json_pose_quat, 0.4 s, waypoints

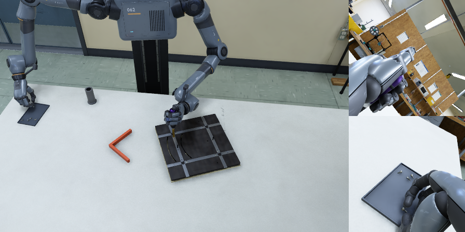R 264 -619 18, 0 24 -97, 99 -14 -4, 2, tips 18 33 107, 25 60 109, 6 44 75, -13 41 66. L 547 40 187, 26 -94 23, -93 -30 -21, 0, tips 69 -94 79, 25 -47 84, 6 -35 72, -13 -37 72. Base. Camera 1411 43 1087, -69 5 -73, 7 100 0
{"right": {"position": [0.264, -0.619, 0.018], "rotation": [0.092, -0.752, -0.648, -0.076], "gripper": 0.002, "thumb": [0.018, 0.033, 0.107], "index": [0.025, 0.060, 0.109], "middle": [0.006, 0.044, 0.075], "ring": [-0.013, 0.041, 0.066]}, "left": {"position": [0.547, 0.040, 0.187], "rotation": [0.407, 0.449, -0.426, 0.671], "gripper": 0.000, "thumb": [0.069, -0.094, 0.079], "index": [0.025, -0.047, 0.084], "middle": [0.006, -0.035, 0.072], "ring": [-0.013, -0.037, 0.072]}, "base": [0.000, 0.000, 0.000]}

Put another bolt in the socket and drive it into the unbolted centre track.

{"right": {"position": [0.265, -0.619, 0.018], "thumb": [0.018, 0.033, 0.108], "ring": [-0.013, 0.040, 0.066]}, "left": {"position": [0.547, 0.041, 0.180], "rotation": [0.412, 0.458, -0.422, 0.665], "thumb": [0.067, -0.095, 0.079], "index": [0.025, -0.046, 0.081], "middle": [0.006, -0.037, 0.069], "ring": [-0.013, -0.038, 0.068]}}
